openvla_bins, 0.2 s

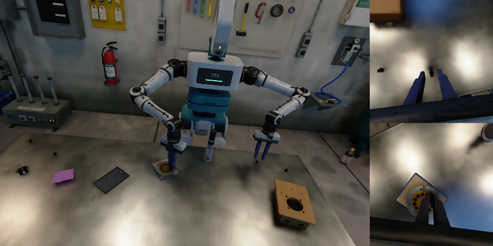R -71 221 1121, -9 83 56, 85 35 -39, 10. L 437 199 1210, -10 88 47, -99 -15 5, 34. Base. Camera 855, 9 -83 -56

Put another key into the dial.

128 127 128 128 128 128 0 128 128 128 128 128 128 68 128 128 128
